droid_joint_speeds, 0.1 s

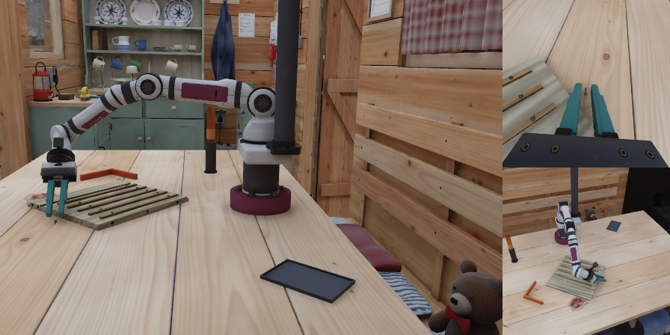R joints 9 78 48 22 92 26, 520 103 789, -8 76 -64, 100 10 0, 16. Camera 188 1221 1149, -13 -97 -22, -99 12 2

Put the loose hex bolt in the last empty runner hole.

[0.00, 0.03, -0.02, 0.00, -0.01, 0.00, 0.84]
